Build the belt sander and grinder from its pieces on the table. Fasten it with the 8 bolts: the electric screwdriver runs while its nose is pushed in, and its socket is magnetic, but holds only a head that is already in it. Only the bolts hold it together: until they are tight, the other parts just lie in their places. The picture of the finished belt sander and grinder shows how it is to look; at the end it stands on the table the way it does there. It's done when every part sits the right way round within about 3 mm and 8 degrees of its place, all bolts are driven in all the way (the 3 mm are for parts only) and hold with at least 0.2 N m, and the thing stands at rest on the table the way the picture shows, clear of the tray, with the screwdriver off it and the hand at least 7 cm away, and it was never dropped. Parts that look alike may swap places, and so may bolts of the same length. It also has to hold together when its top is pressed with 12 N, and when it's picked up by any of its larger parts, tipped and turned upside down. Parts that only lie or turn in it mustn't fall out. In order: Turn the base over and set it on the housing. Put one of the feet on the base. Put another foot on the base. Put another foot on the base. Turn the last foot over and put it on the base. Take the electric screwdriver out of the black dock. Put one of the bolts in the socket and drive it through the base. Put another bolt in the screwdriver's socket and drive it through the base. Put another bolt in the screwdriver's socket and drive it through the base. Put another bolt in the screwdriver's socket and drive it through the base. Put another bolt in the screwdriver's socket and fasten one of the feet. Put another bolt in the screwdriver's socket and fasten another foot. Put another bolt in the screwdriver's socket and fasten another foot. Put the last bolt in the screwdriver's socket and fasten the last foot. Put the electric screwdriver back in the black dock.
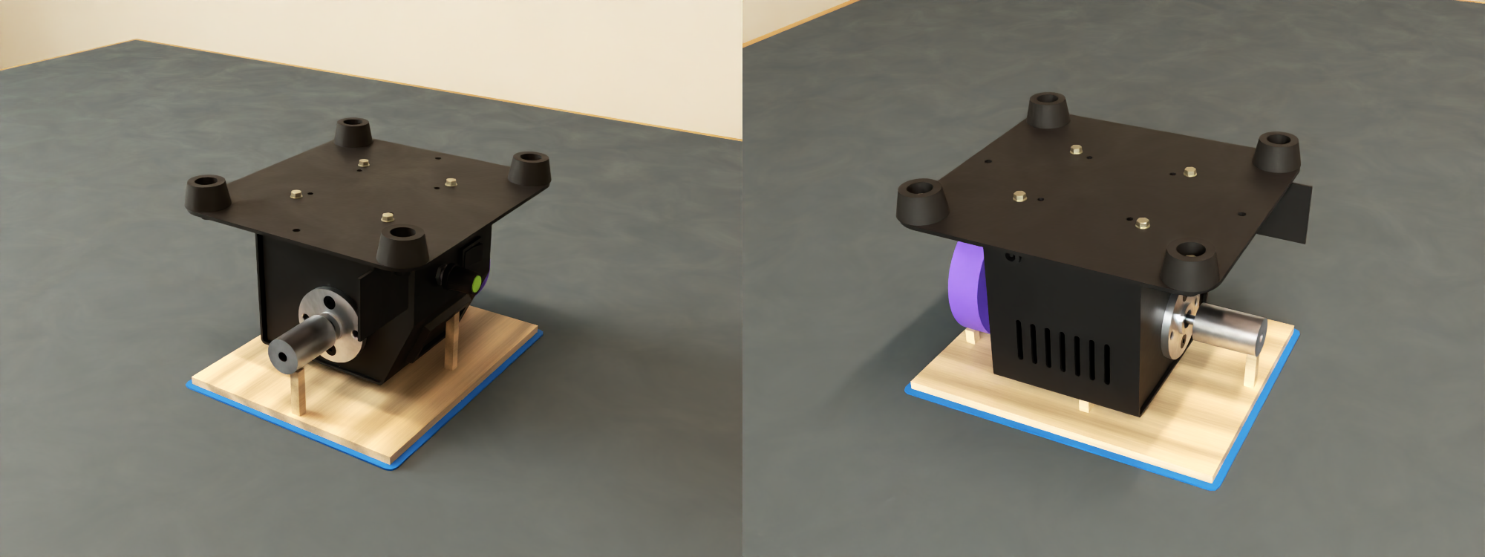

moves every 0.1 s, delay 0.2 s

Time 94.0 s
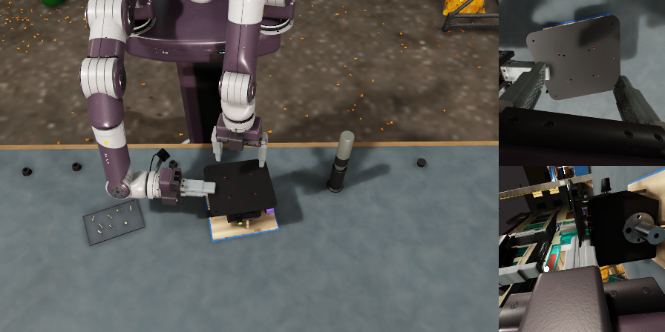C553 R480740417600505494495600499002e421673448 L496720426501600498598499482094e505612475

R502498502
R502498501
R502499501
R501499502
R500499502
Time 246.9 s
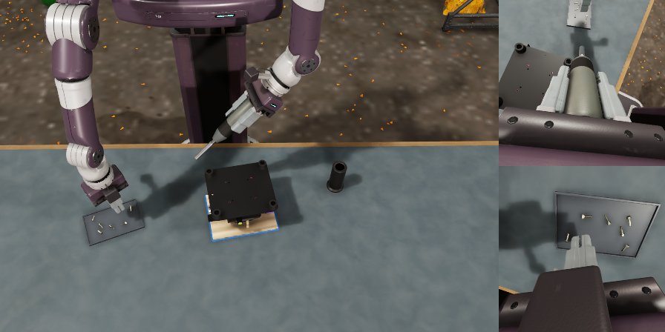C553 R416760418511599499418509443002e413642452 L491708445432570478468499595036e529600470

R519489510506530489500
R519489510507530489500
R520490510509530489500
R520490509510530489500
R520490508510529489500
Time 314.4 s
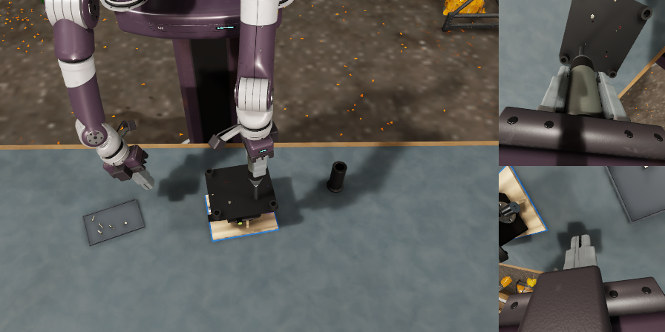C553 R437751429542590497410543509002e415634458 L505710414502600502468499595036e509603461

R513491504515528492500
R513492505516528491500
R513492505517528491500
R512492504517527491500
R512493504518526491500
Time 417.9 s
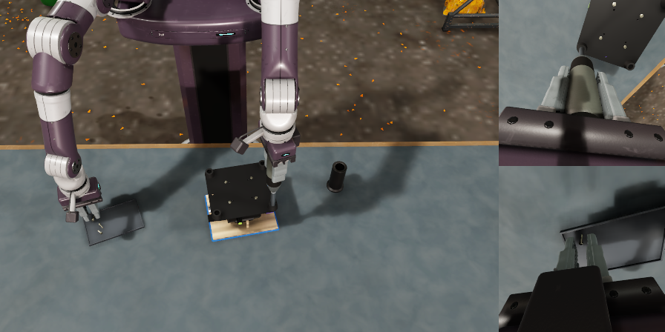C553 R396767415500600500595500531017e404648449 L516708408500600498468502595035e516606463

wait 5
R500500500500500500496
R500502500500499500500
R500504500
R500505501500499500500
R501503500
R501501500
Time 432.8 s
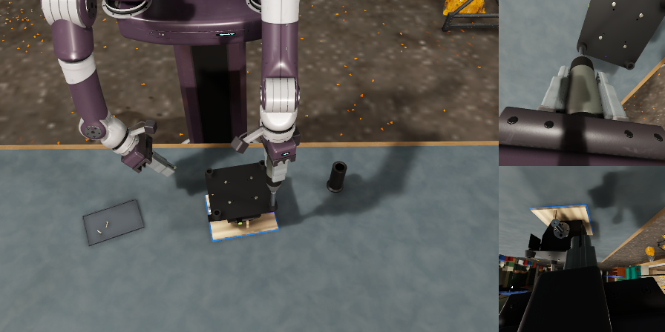C553 R451742433565576494487519597002e415631455 L516708408500600498468502595035e516605463

hold
L501503502
hold
hold
hold
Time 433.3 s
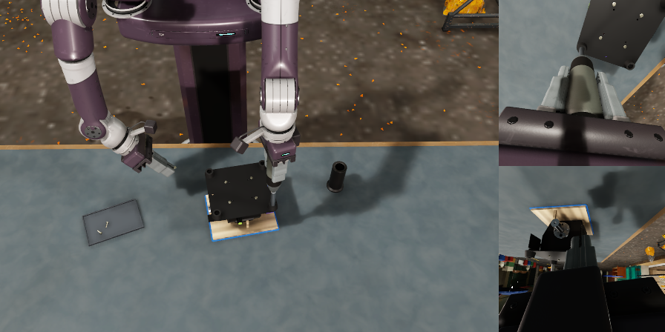C553 R451742433565576494487519597002e415631455 L516708408500600498468502595035e516606463

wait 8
L500503501
hold
hold
hold
L501501502
L500500502
L500499501
L500497501
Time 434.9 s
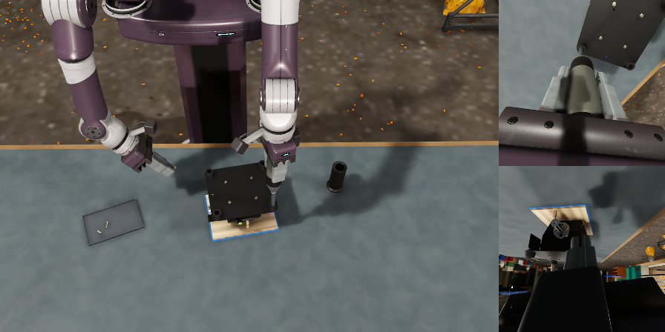C553 R451742433565576494487519597002e415631455 L516708408500600498468502595035e516606463

L500496501
L501496501
L501494501
R500499502 L501492502
L500491502
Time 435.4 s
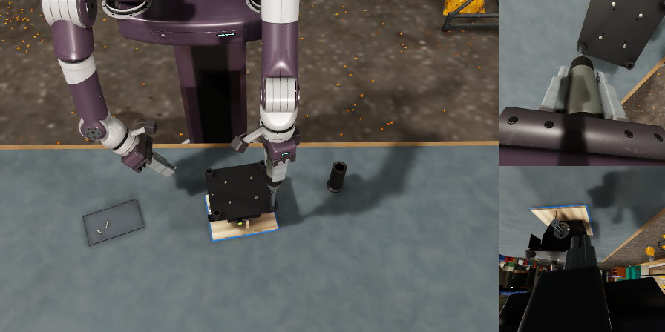C553 R451742433565576494487519597002e415631455 L516707408500600498468502595035e516605463

hold
hold
hold
hold
hold
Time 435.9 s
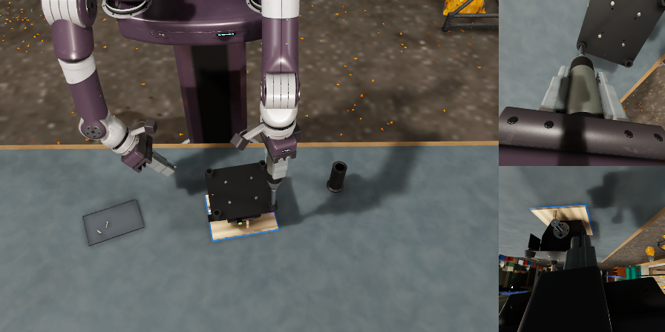C553 R451742433565576494487519597002e415631455 L516705408500600498468502595035e516604464

hold
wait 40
L500497501
L500491501
L499485503499500501500
L492483509499500504500
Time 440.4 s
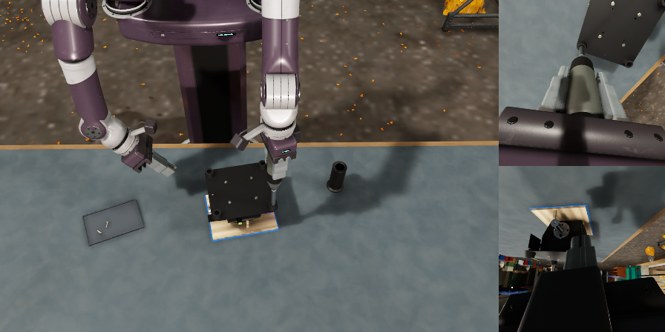C553 R451742433565576494487519597002e415631455 L516705408500600498468502595035e516604464

L485486517498500508500
L478490527496500512500
L472494534496500516500
L469496537496500518500
L469497537495501519500
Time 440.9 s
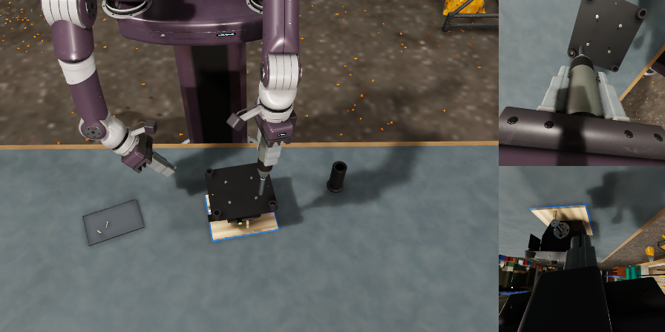C553 R451742433565576494487519597002e415631455 L510699415489599494468502595035e516596471

L469498536495501519500
L471500535496500518500
L475508531496500517500
L479515526496501517500
L485520520496501514500
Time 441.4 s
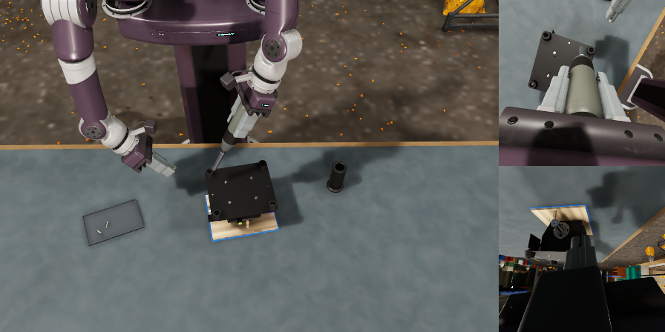C553 R451742433565576494487519597002e415631455 L492698433456589485468501595034e517589480

L490520514497500512500
L491517511498500510500
L493514509497500507500
L495510508498500505500
L496506506499500504500
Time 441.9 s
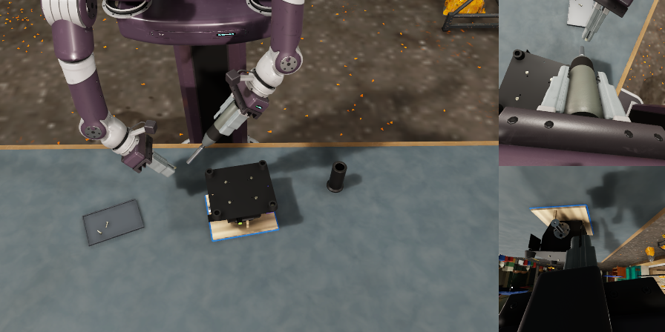C553 R451742433565576494487519597002e415631455 L484708442436574479468499595035e520599473

L498502504
hold
hold
hold
hold
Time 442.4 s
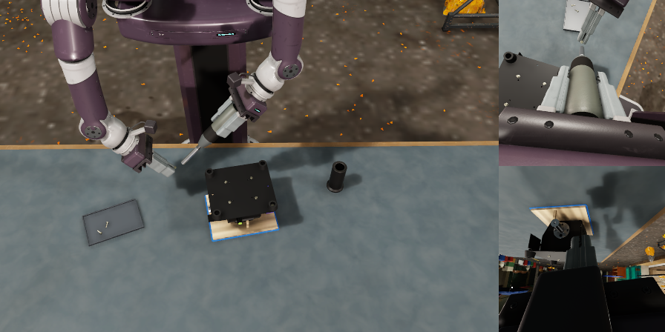C553 R451742433565576494487519597002e415631455 L482712444432570478468500595035e521604470

L500498501500500501500
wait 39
L499499501
L493500498
L488501496
L489502497
R500498501 L493502499
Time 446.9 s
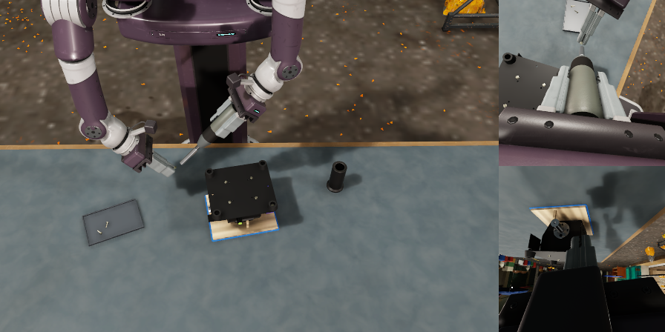C553 R451742433565576494487519597002e415631455 L481712444432570478468499595035e520604469

L496501500
L496502501
L495503500
L495504499
L495502499
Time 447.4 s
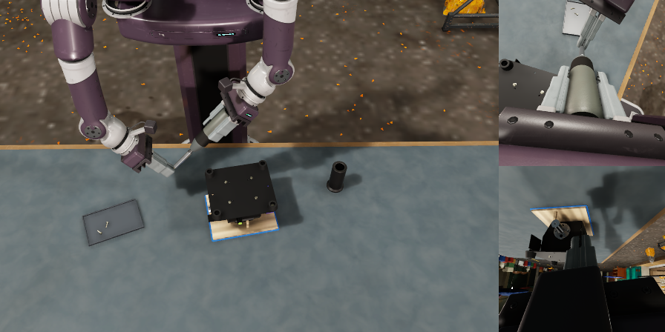C553 R450742433564577494487519597002e415631455 L477714442432570477468499595035e517606468

hold
L499500501
L500498501
L501497501
L501497502
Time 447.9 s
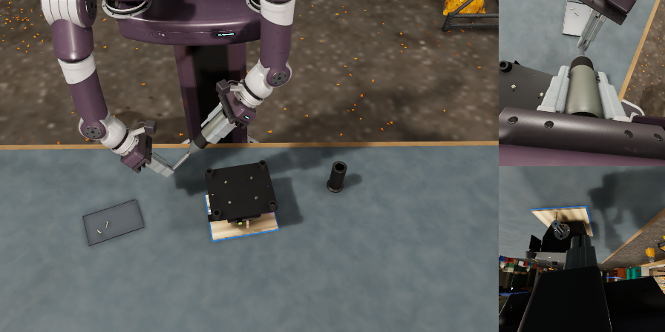C553 R450742433564577494487519597002e415631456 L476715442432570477468499595035e516606468

hold
L500499501
hold
hold
hold
hold
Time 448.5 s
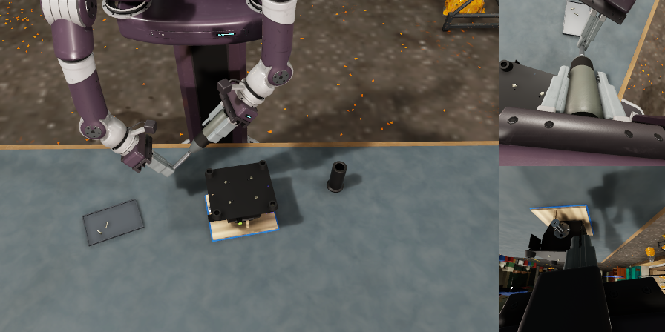C553 R451742433564576494487519597002e415631456 L477714442432570478468499595035e517606468

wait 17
R501500501500500499516
hold
hold
hold
R496502500499498501500 L503496502
R488507497497495503500 L507492504
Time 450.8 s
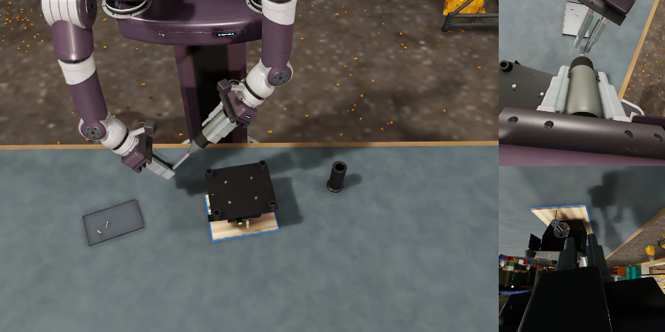C553 R451742433565576494487519597018e414632455 L476714442432570478468499595035e516606468

R481510494493490506500 L508487504501500498500
R477509492487483510500 L507483503502500493500
R474508490484477513500 L506479502504501487500
R473507489484474514500 L504476502506501482500
R474507489486474514500 L503475500507500479500
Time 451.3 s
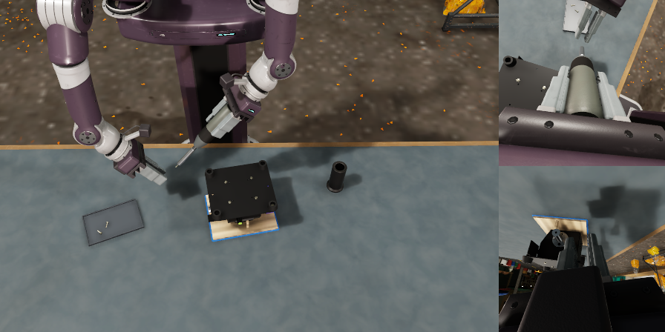C553 R444746430559581495470528591018e412634455 L480710443435573479468499595035e517600472

R476506490487474514500 L502475499506500479500
R477506491489474513500 L501476497506500480500
R476506490490473513500 L500480494506500481500
R474506489490471514500 L499485490505500481500
R473505488491470514500 L496491488504500482500
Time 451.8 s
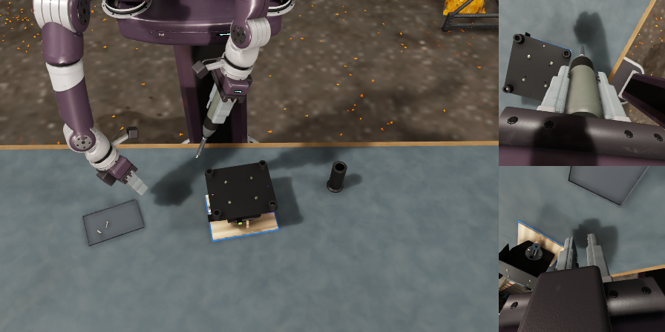C553 R430750424540592497425534556018e411634454 L481698443468594492469498595035e508585485

R473505488493469514500 L494495486503499485500
R473505488495469514500 L493497485502499489500
R474505489496469514500 L492498486501500494500
R474505490497470514500 L493500489500500498500
R475505490498474512500 L495502494
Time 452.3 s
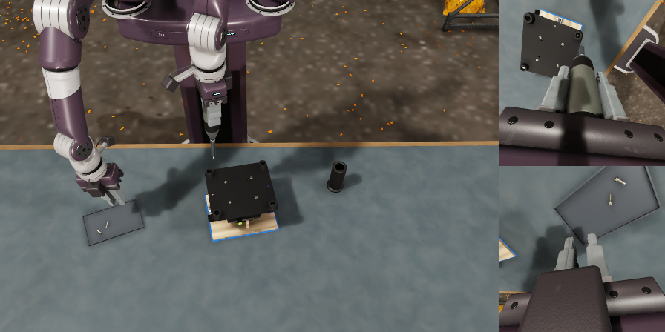C553 R415754417517598500402517500018e410637452 L480694436498600500468499595035e499588483

R478507491499483508500 L498505498500500500500
R482509492499492504500 L500505500
R489514496 L500503501
R497518500500500501500
R501518501
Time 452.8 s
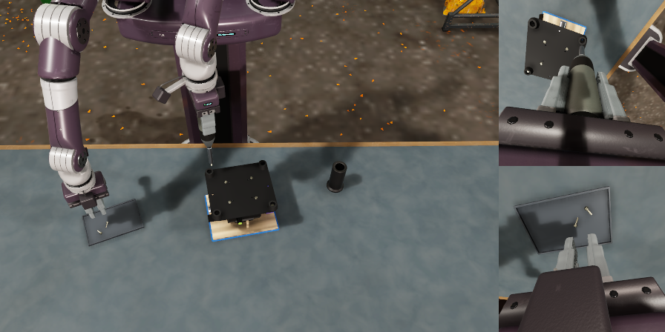C553 R402758412501600500407501462018e408643451 L477697433500600501468499595035e496592479

R502514501
R501507501
R501501501
hold
hold
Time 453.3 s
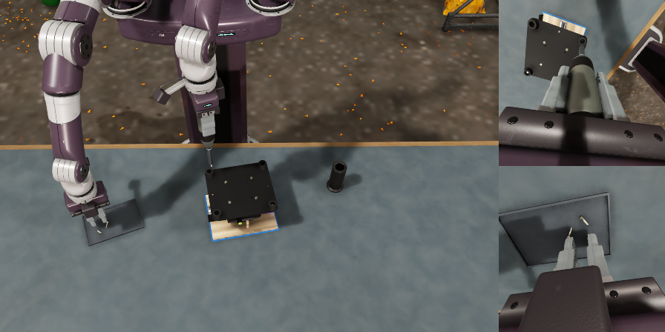C553 R401767411500600500407501462018e408651450 L477697433500600501468499595035e496592479

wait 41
L499499501
L497500500
L497501500
L498503500
L500504501
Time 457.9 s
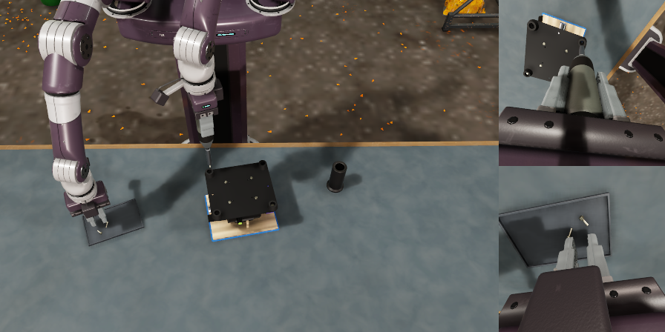C553 R401767411500600500407500462018e408651450 L476698432500600501468499595035e495592479

L501504502
L502503502
L502503502
L501504501
L501503501
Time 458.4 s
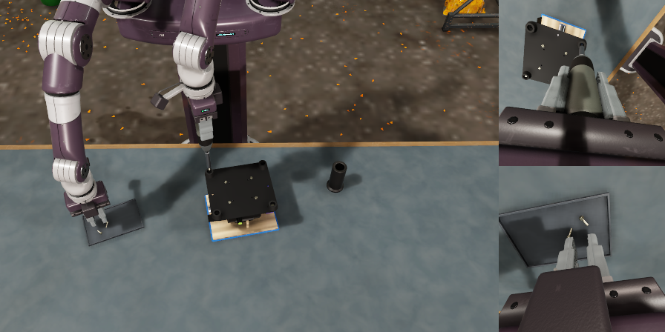C553 R401767411500600500407500462018e408651450 L476700432500600501468499595035e495594477

L501502501
L501502502
L501501502
L501501501
L501500501
